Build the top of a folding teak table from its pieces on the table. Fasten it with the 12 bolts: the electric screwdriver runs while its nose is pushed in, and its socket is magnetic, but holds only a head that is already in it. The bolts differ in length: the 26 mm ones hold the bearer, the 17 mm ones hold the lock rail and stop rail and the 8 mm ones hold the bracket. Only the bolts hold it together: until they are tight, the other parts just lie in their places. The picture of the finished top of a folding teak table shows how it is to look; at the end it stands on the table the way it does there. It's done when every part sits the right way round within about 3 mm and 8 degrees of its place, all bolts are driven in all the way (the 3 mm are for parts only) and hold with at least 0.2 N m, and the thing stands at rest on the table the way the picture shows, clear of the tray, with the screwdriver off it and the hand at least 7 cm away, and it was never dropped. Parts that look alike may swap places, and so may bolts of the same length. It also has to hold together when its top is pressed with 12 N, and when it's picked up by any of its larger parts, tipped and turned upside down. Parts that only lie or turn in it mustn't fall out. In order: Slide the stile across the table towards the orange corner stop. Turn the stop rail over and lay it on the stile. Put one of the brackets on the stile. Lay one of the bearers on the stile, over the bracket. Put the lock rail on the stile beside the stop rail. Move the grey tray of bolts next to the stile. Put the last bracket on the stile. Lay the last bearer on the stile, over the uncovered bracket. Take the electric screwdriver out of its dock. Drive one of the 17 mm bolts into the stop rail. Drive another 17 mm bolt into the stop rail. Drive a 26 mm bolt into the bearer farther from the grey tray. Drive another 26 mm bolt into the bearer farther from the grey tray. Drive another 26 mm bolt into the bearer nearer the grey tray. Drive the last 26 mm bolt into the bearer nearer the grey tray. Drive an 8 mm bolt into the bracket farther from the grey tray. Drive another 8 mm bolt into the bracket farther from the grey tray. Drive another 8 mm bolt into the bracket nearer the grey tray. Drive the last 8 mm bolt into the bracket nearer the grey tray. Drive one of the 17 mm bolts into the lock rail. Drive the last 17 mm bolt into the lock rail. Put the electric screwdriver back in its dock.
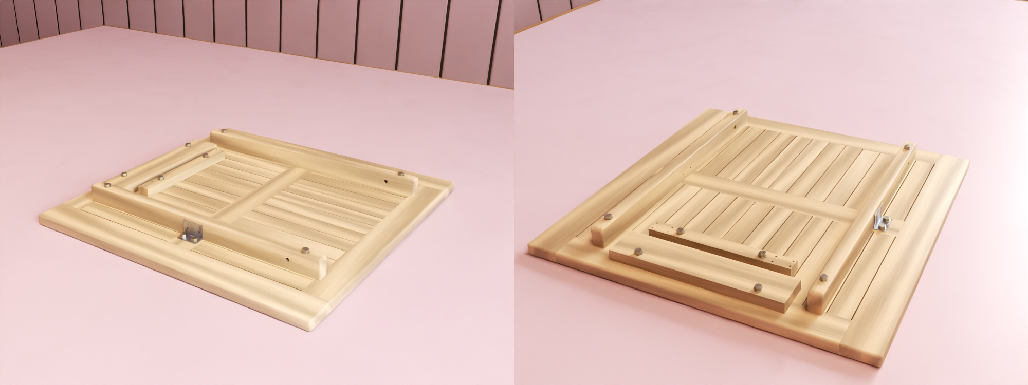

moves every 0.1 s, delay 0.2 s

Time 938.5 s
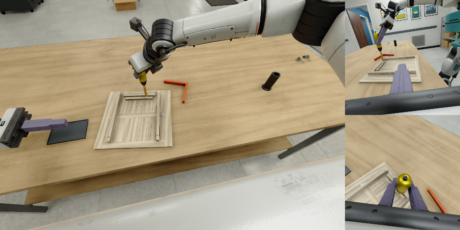C555 R468597368457578546574501567032e566522315 L410606315597513520520500402000e383571242 E488555

R500501500 L511504504499499503500
R500503499 L522507509498497507500
R499503498 L532509514497496510500
R499501498 L540511519497495513500
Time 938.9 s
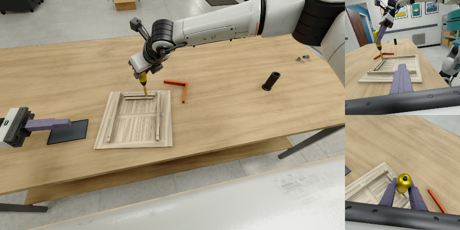C555 R468597368457578546574501567032e566522315 L413607316596517521521499402000e383571240 E488555

R501500499 L544512522496495514500
R503500500 L545513522496494514500e496495500
R503500502 L546513520496494514500
R501499503 L544513518496494514500
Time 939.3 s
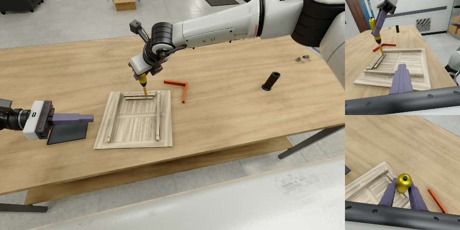C554 R468598368457578546574501567032e565522315 L431612325590536526528498404000e380571234 E488555

R498500502 L539514516497495512500
R497500500 L531515512498496510500
R499500498 L518518507499497506500
R501500497 L506521502
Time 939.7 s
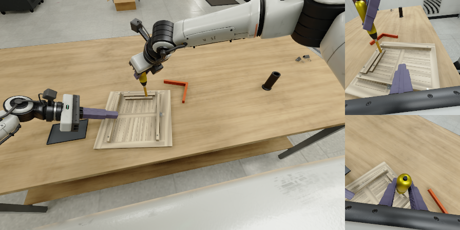C555 R468598368457578546574501567032e565522315 L447618331580552529534499406000e380569238 E488555

R502500499 L500521499
R502500501 L500518499
R501500502 L501513500
R499500502 L500508500
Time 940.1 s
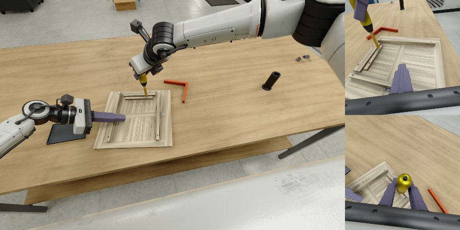C555 R469598368457577546574501567032e566522315 L452626333577556530537500407000e383572240 E488555

R498500501 L501505500
R498500499 L501504500
R500501500
L499504499
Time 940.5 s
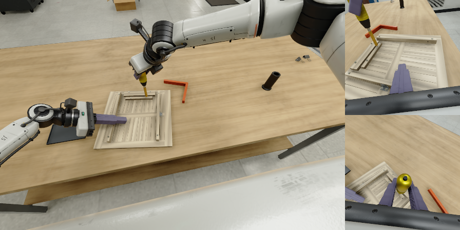C554 R468598368457578546574501567032e565522315 L452630333577556531537500407000e384573240 E488555

R501503500
R501505500
R500505500
hold
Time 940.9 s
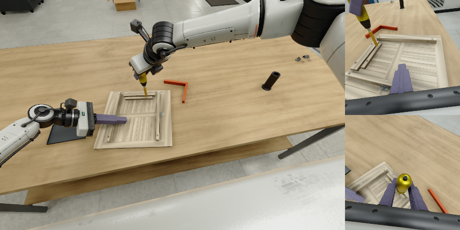C554 R468598368457578546574501567032e565522315 L452630333577556531537500407000e384574241 E488555

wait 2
R500504501
hold
R500505501
hold
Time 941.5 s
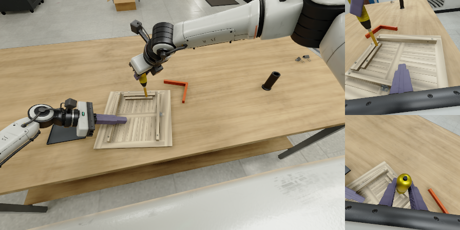C554 R468598368457578546574501567032e565523316 L452630333577556531537500407000e384574241 E488555

R500505501
R500505501
hold
R500505501
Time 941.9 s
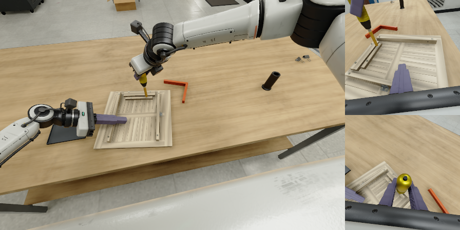C554 R468598368457578546574501567032e565523316 L452630333577556531537500407000e384574241 E488555

hold
R499506501
hold
hold
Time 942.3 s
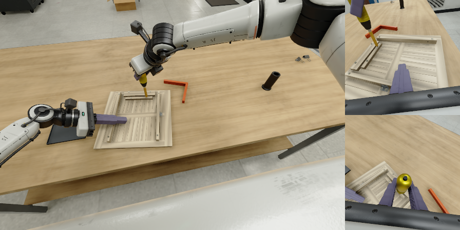C554 R468599368457578546574501567032e565523316 L452630333577556531537500407000e384574241 E488555

hold
hold
hold
hold
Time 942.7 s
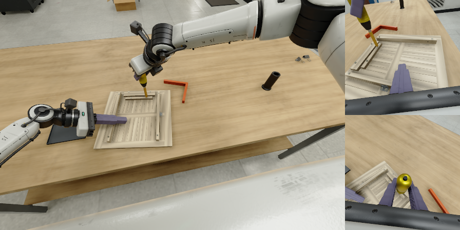C554 R468599368457578546574501567032e565523316 L452630333577556531537500407000e384574241 E488555

hold
hold
hold
hold
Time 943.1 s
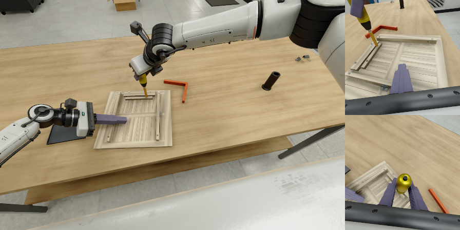C554 R468599368457578546574501567032e565523316 L452630333577556531537500407000e384574241 E488555

hold
hold
hold
hold
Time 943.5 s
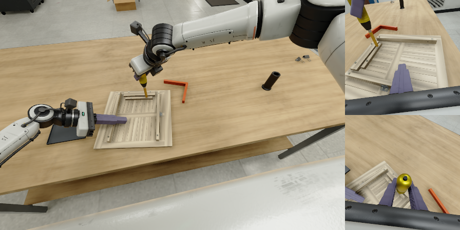C554 R468599368457578546574501567032e565523316 L452630333577556531537500407000e384574241 E488555

hold
hold
hold
hold
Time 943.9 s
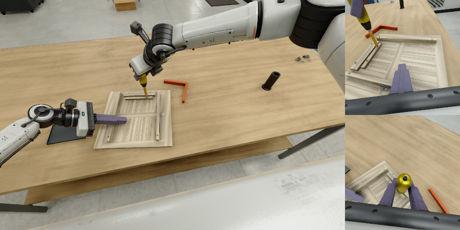C554 R468599368457578546574501567032e565523316 L452630333577556531537500407000e384574241 E488555

hold
hold
hold
hold
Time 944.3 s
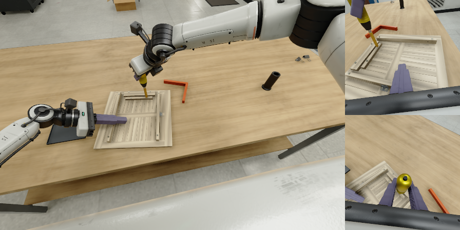C554 R468599368457578546574501567032e565523316 L452630333577556531537500407000e384574241 E488555

R500505501
hold
R500505501
R500506501
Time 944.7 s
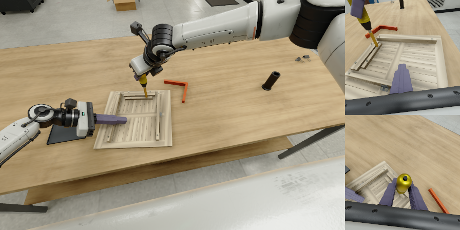C554 R468599368457578546574501567032e565523316 L452630333577556531537500407000e384574241 E488555

hold
hold
hold
R500506501
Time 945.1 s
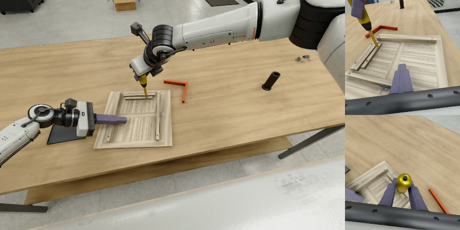C554 R468600368457578546574501567032e565523316 L452630333577556531537500407000e384574241 E488555

hold
hold
hold
R500506501
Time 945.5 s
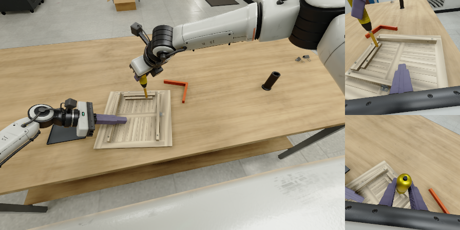C554 R468600368457578546574501567032e565524316 L452630333577556531537500407000e384574241 E488555

hold
hold
R500506501
hold
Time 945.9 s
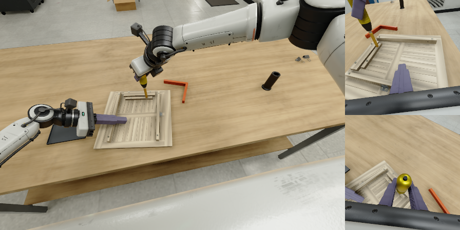C554 R468600368457578546574501567032e565524316 L452630333577556531537500407000e384574241 E488555

hold
R499506501
hold
R500506501
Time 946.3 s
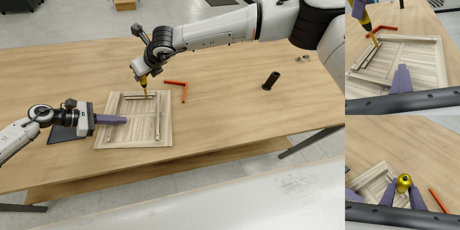C554 R468600368457578546574501567032e565524316 L452630333577556531537500407000e384574241 E488555

hold
hold
R500506501
hold
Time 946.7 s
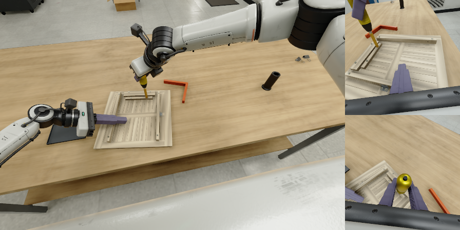C554 R468600368457578546574501567032e565524316 L452630333577556531537500407000e384574241 E488555

hold
R500507501500501500500
hold
hold
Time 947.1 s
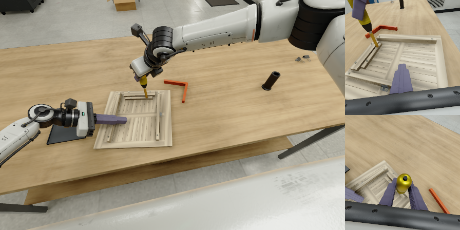C554 R468600368457578546574501567032e565524316 L452630333577556531537500407000e384574241 E488555

hold
hold
Re507527502
hold
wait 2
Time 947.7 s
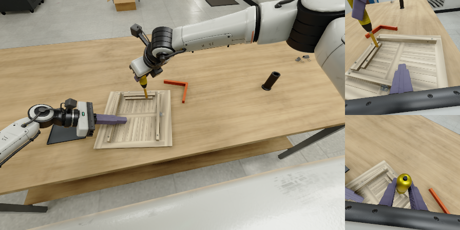C554 R468601368458578547574500567032e566528316 L452630333577556531537500407000e384574241 E488555

hold
hold
hold
hold
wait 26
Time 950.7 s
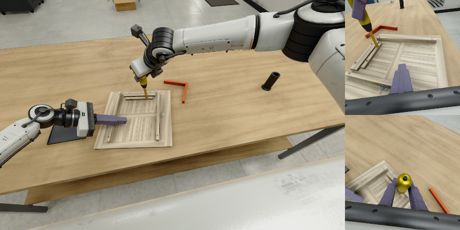C554 R468601368457578546574501567032e567530316 L452630333577556531537500407000e384574241 E488555

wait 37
R500506501
R500502501
R500498501
R501490501
R501481502
R503467502500501500500 L499502498
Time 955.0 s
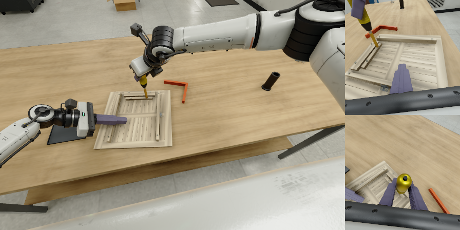C554 R468600368458578546574501567032e567530316 L452630333577556531537500407000e384574241 E488555

R506464501498503500500 L499500498499500501500
R520473503496508500500 L497490500499500502500
R537485506493513499500 L494479501498499503540
R549492506492516499500 L485471498496498506540
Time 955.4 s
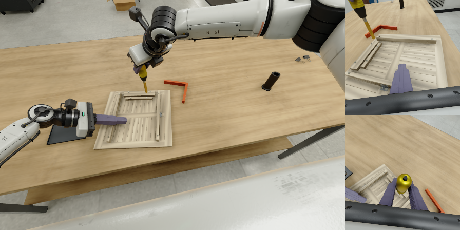C554 R470589369458578546576502565032e569524315 L452630332577556531537500407000e384574240 E488555

R553495506492518498500 L475469494495497510540
R554496506492519498500 L468467494494496513540
R554496506492519498500 L464466494492495514539
R555496507493520498500 L462467494492495514500
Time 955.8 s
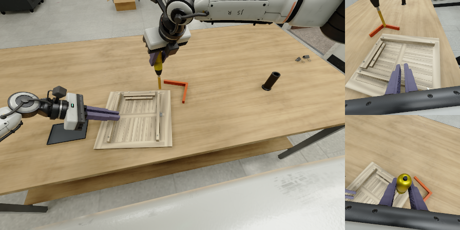C555 R489584371470584546589507546032e579520313 L445619331570565530540499408021e379565239 E488555

R555497507494520498500e518492492 L462468494493495514500
R554497507495520497500 L463468494493495514500
R553495507495520497500 L466469493493495514500
R553495507496521497500 L475477495495496510500
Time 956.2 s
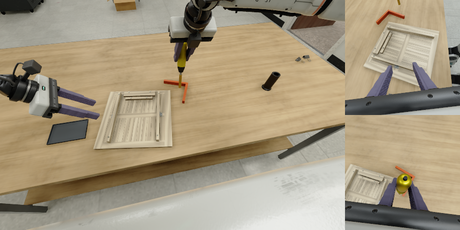C555 R513583374486589543598508517032e588517310 L429604329552581527547498412060e374552238 E488555

R554496507497521497500 L485486496497498506500
R554496508498520497500 L492494498498499503500
R553496508498520497500
R553496507499521496500
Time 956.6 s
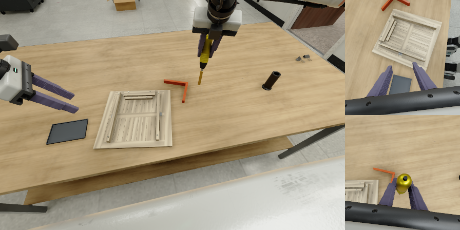C555 R533581377500592539599504489032e595515307 L418594327539589523553499415060e373545240 E488555

R553495505500521496500e509495494
R554494504501520496500
R554494506501520496500
R554496508501521495500
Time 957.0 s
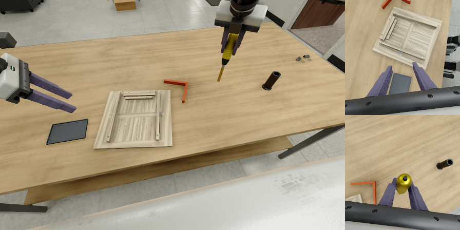C555 R560579381518592534590499455032e600515304 L417593326537590522553499415060e373545240 E488555

R553496509502520495500
R553496508504520494500
R553495507504520494500
R553493506504519494500
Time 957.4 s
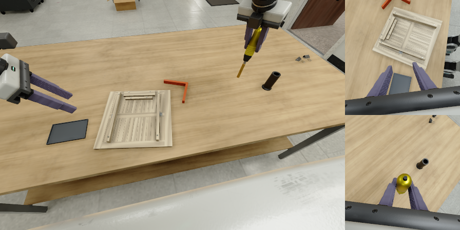C555 R584577384533590527572495430032e602515303 L417594326537590522553499415060e373545240 E488555

R553492507505519494500 L500500500
R553492508506519493500
R553492508507518493500
R548495506507516493500
